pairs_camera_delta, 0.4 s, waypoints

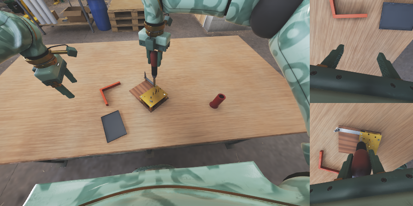R -2 -187 469, -1 54 84, 91 35 -22, 35. L -350 -66 434, 0 54 84, 29 80 -52, 80. Base. Camera 513, 0 -54 -84

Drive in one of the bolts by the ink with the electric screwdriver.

R: position x=+2 y=+0 z=+4 rotation rx=+0.2 ry=+0.0 rz=+0.0 grip=-10 | L: position x=+0 y=+0 z=+0 | base forward=+0 left=+0 turn_left=+0.0
